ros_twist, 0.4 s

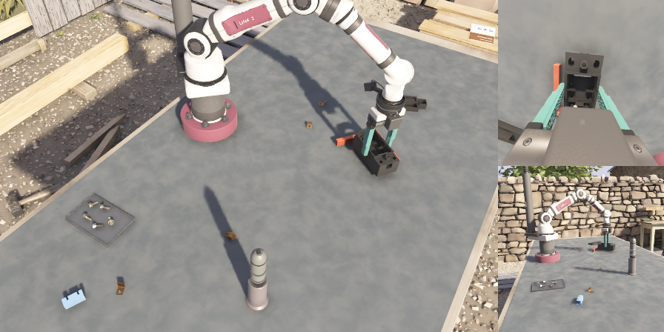R 433 -241 50, 0 -1 -100, -99 -16 1, 60. Camera -66 -1007 880, 13 67 -73, 98 -18 0

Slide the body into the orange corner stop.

twist: {linear: {x: 0.008, y: 0.005, z: -0.001}, angular: {x: 0.00, y: 0.00, z: -0.03}}
gripper: {position: 0.050}
